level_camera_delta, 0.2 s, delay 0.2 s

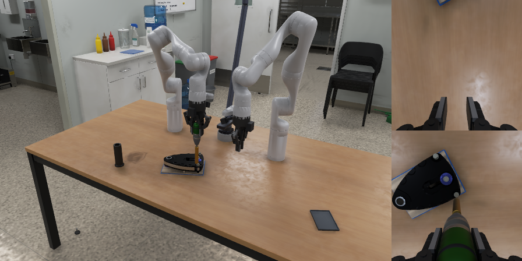R 6 607 1336, -1 100 0, 84 0 -54, 35. L 194 653 1277, 0 100 0, 54 0 84, 24. Camera 844, 0 42 91, 100 0 0

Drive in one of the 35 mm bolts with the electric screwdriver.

R504501506500500500465 L500500500
